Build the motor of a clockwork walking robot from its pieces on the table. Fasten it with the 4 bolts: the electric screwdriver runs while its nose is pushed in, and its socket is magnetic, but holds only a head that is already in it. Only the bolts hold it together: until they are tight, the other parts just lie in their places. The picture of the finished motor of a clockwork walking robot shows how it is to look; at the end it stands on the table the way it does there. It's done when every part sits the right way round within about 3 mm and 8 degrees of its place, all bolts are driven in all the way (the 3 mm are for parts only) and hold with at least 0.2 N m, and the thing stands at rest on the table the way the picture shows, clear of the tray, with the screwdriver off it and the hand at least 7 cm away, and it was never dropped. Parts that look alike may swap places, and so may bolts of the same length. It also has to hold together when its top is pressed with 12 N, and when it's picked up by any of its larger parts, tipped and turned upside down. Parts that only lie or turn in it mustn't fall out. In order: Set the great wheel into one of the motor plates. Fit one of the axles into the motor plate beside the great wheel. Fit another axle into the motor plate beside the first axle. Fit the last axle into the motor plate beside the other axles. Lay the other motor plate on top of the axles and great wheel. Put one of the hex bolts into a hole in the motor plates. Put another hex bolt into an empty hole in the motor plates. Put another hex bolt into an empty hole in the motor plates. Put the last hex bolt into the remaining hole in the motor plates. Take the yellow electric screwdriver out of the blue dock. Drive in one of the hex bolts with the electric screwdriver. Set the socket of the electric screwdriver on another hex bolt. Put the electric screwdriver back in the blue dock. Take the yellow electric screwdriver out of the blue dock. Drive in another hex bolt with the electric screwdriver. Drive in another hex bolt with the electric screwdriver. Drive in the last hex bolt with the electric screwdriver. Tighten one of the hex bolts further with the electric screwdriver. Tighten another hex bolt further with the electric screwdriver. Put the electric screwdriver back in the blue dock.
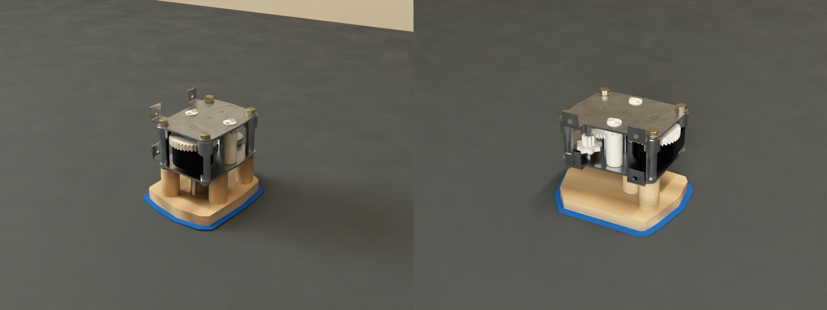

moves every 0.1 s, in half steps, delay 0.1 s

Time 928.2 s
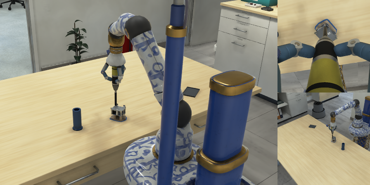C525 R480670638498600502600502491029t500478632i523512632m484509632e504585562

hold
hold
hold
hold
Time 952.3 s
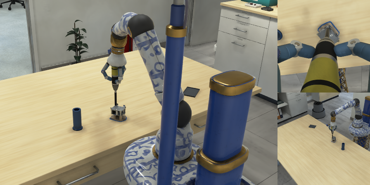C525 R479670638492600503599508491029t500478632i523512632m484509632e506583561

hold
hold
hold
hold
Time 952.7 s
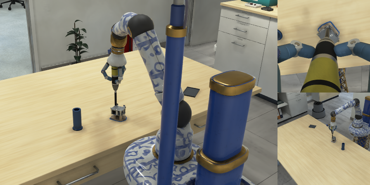C525 R479670638492600503599508491029t500478632i523512632m484509632e506583561

hold
hold
hold
hold
hold
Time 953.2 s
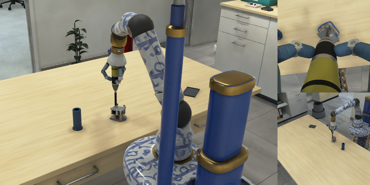C525 R479670638492600503599508491029t500478632i523512632m484509632e506583561

hold
hold
Rt500515490
hold
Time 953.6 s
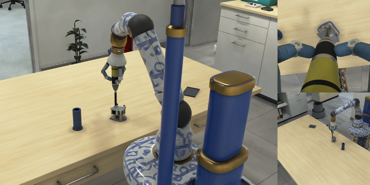C525 R479670638492600503599508491029t500478632i523512632m484509632e506583561

hold
hold
Rt500515489
hold
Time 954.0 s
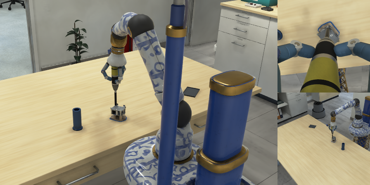C525 R479670638492600503599508491029t500478632i523512632m484509632e506583561

hold
hold
hold
hold
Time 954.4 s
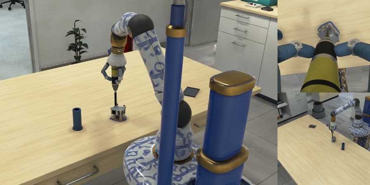C525 R479670638492600503599508491029t500478632i523512632m484509632e506583561

hold
hold
hold
R500498500
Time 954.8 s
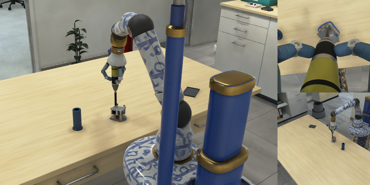C525 R479670638492600503599508491029t500478632i523512632m484509632e506583561

R502494500
R502492500
R500492500
R500490500502500502500
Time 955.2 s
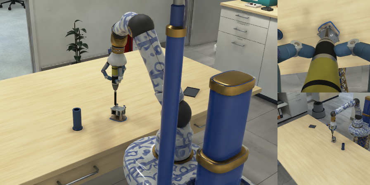C525 R479669638492600503599509491029t500478632i523512632m484509632e507583561

R500490500
hold
hold
hold
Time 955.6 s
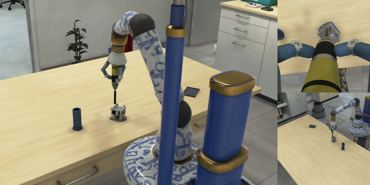C525 R479668638491599504599510491029t500478632i523512632m483509632e507583561

Rm519489485
hold
hold
hold
hold
hold
hold
hold
hold
hold
Rt500515490
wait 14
R497494497
R491490496498500500500
R484490497
R482496496498500498500
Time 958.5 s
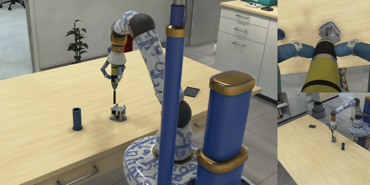C525 R478668637491600503599509491029t500477632i523512632m484509632e507583561

R485500495
hold
hold
hold
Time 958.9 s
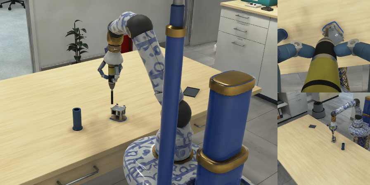C525 R475668637492600503599508491029t500477632i523512632m484509632e506584561

hold
hold
hold
hold
hold
hold
hold
hold
hold
hold
hold
hold
hold
hold
hold
hold
hold
hold
hold
hold
hold
hold
hold
hold
hold
hold
hold
hold
hold
hold
hold
hold
Rm519489484
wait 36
Ri480488485
hold
hold
hold
hold
hold
hold
hold
hold
hold
hold
hold
hold
hold
hold
hold
hold
hold
hold
hold
hold
hold
hold
hold
hold
hold
hold
hold
hold
hold
hold
Rt500515491
hold
hold
hold
hold
hold
hold
hold
hold
hold
R500492500
R500482502
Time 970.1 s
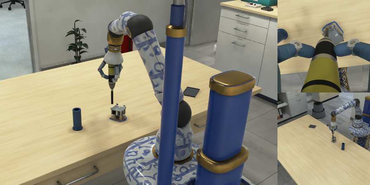C525 R475668637492600503599508491029t500477632i523512632m484509632e506584561

R493470496500496500500
R483462484500488500500
R471460475500478500500
R462468467500470500500
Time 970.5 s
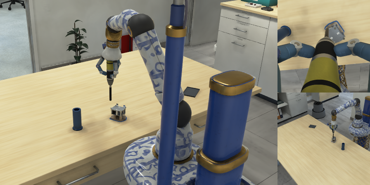C525 R473661635492600502600508497029t500477632i523512632m484509632e507583560

R455472463500466500500
R449472460500464500500
R444474455500466500500
R435478449500468500500
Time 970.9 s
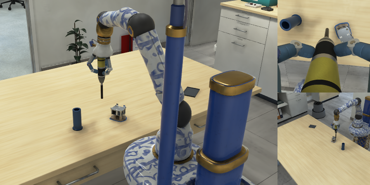C525 R462655627492600500597508522029t500477632i523512632m484509632e507581556

R429484441498474502500
R425494439498484502500
R429500441500492500500t500515490
R436502447
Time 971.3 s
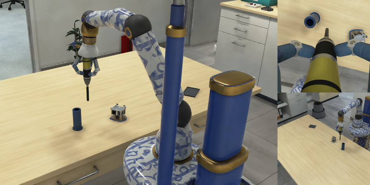C525 R447653614492600498592508538029t500477632i523512632m484509632e504582553

R451502461
R469502475500500502500
R483500486
hold
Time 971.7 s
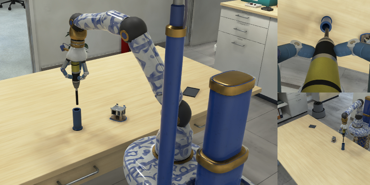C525 R438654607492600499592508538029t500477632i523512632m484509632e500583550

hold
hold
hold
hold
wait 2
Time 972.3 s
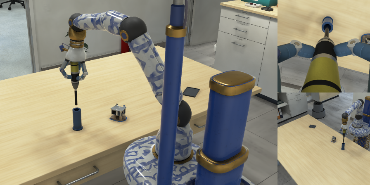C525 R437654607491600499592508538029t500477632i523512632m484509632e500583550

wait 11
Rm519489483
hold
hold
Ri480489486
hold
hold
hold
hold
R500504500
R500512500
R502528500
R502544500
R502558500
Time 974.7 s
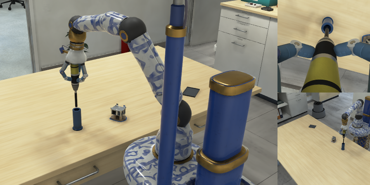C525 R437658607491600499592508538029t500477632i523512632m484509632e499584550

R500564500
R500562500
R502560500
R502548498
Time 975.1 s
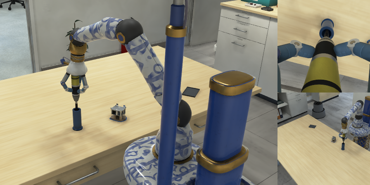C525 R437672607492600498592508538029t500477632i523512632m484509632e496586552

R502532498
R500514498
R500502500
hold
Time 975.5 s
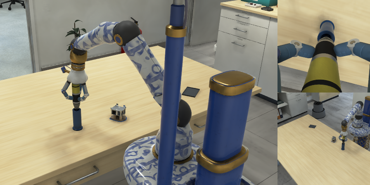C525 R437680607491600499592508538029t500477632i523512632m484509632e494587552

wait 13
Ri480488486
hold
hold
R502500500
R502504500
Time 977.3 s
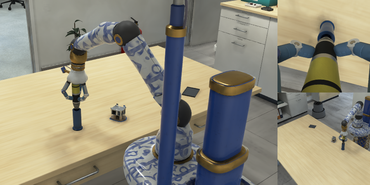C525 R437680607491600499592508538029t500477632i523512632m484509632e494587552

R500508500
R500512500
R500514500
R500510500
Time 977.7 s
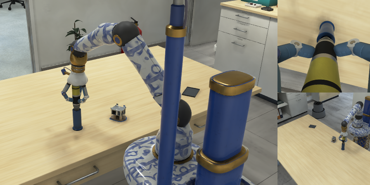C525 R437683607491600499592508538029t500477632i523512632m484509632e494588553

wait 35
Rm519489484
hold
hold
hold
hold
hold
R502500500t500508495i489494494m511494493
Rt500499500i499500500m501500500
Ri501500500m499500500
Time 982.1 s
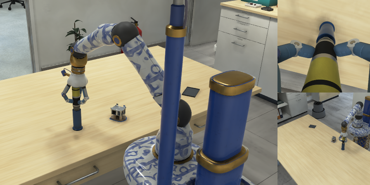C525 R437684607491600499592509538029t500477632i523512632m484509632e493588553

Rt500498500i501501500m498501500
Rt500498500i502501500m498501500
Rt500498500i502501500m498502500
Rt500494500i505503502m492505500
Rt500496500i503503501
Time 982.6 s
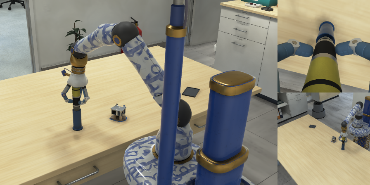C525 R437684607491600499592509538035t500473632i526513632m481510632e493588553

Ri501502500
Ri498500499
Rt500496503i502502503m495503504
hold
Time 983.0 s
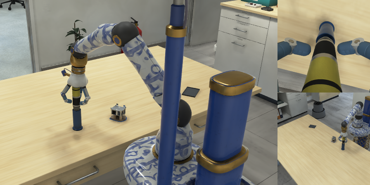C525 R437684607491600499592508538045t500470632i527515633m474514632e493588553

hold
hold
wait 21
R500494500
R500488500500500498500
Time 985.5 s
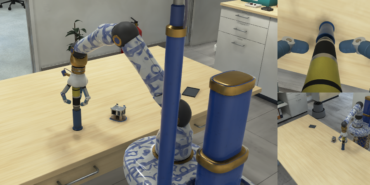C525 R437684607491600499592508538053t500466635i530517636m470517636e493588553

R498484500499500494500e490506492
R496482501500500490500
R496486501502500490500m500501500
R500490502502500492500
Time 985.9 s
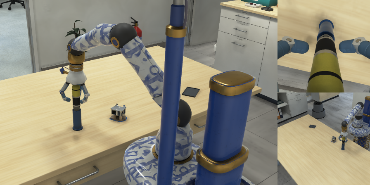C525 R437680607496600499592504538053t500466635i530517636m470517636e492589552

hold
R498498500t500499501
hold
hold
hold
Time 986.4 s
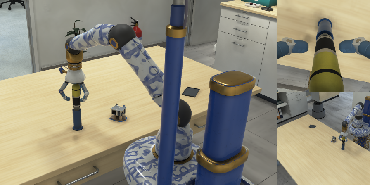C525 R437679607499600499592501538053t500465636i530517636m470518636e490590552

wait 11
R500506500
R500512500
R500516500
R500518500
R498516500
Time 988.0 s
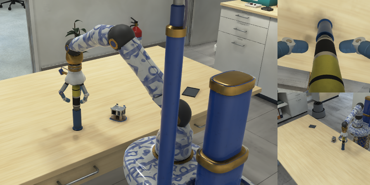C525 R437682607499600499592501539053t500465636i530517636m470518636e490591552

R498512502
R500508502
R502506500
R500506500
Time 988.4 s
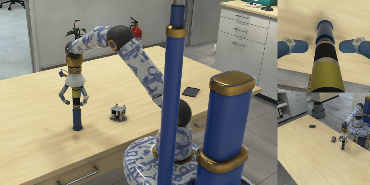C525 R436684607499600499592501539053t500465636i530517636m470518636e489592552

R500506500
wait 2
Rt500500499i500500499m500500499
Rt500505496i496498496m504497496
hold
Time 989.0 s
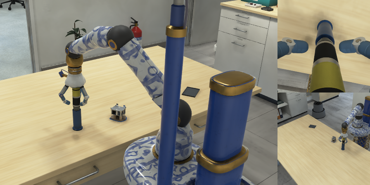C525 R437684607499600500592501539053t500465636i530517636m470517636e489591552

Ri496498498m504498498
Ri497498499m503498499
Rt500501500i496497500m505497500
Rt500501500i496497500
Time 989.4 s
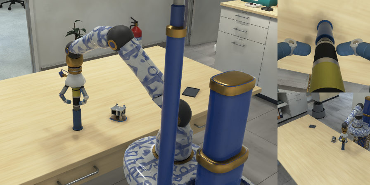C525 R437684607499600500592501539043t500470632i525515633m475514633e489591552

Rt500502500i496497500m504498500
Rt500503500i500500499m504498500
Rt500506500i500500499m504498500
Rm504497500
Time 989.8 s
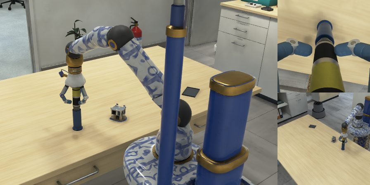C525 R437684607499600500592501538036t500473632i523513633m480512633e489591552

Rt500504500m500500499
Rt500503500m499500499
Rt500503500
Rt500501500
Rt500504497i491495495m509495495
Rt500510493i483490490m517490489
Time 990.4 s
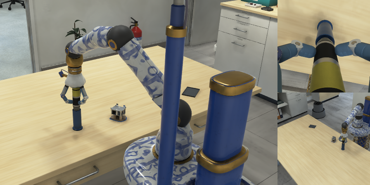C525 R437684607499600500592501539033t500478633i524514633m479512632e489591552

Rt500515490i478488485m522488484
Rt500514491
Rm520489485
Ri480488486
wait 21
Rt500514490
hold
hold
R500502500
R500492500
R500478500
R500456500
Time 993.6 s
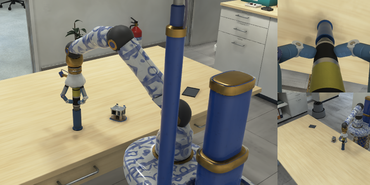C525 R437684607499600499592501539029t500479632i522513632m482511632e489591552

R500438498
R500424498
R504418501
R510412508500504500500
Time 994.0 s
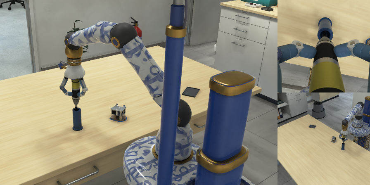C525 R437672607499600500592501539029t500479632i522513632m482511632e492588551

R522420519500510500500
R549454539500520500500i480487485m520489485
R572488555498528498500
R580502563500530498500
